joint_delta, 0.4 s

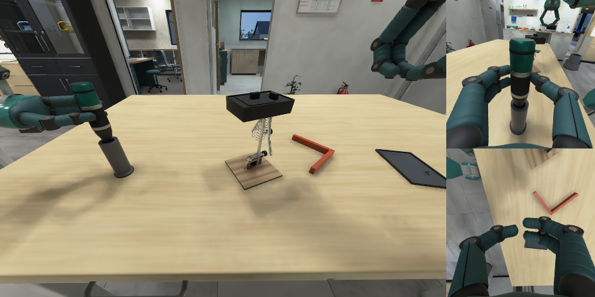R joints 75 70 -49 111 93 -101 58, 428 -258 244, -1 -2 -100, 100 -2 -1, 6, tips 0 -12 129, 12 11 131, -12 11 131. L joints 28 50 -9 71 136 -78 -1, 492 273 168, 22 -97 -9, -98 -22 0, 28, tips 0 23 145, 12 -22 146, -12 -22 146. Torso joints 476. Base. Head 0 35. Camera 196 0 285, 82 0 -58, 0 -100 0

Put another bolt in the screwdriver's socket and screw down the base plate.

R500500500500500500500501t500501500i500499500m500500500 L500492498488496495488485t500479492i500518494m500517494
